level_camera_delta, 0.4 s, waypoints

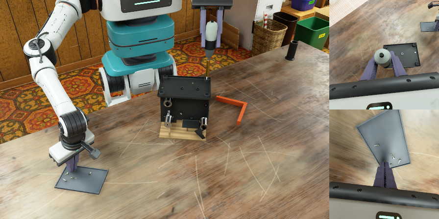R -314 779 669, -26 94 23, -66 0 -75, 2. L 147 456 910, -2 82 -58, -100 0 4, 37. Base. Camera 798, 0 63 78, 100 1 0

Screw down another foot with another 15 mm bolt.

R500500500500500500498 L500501500500500500490 B500500500
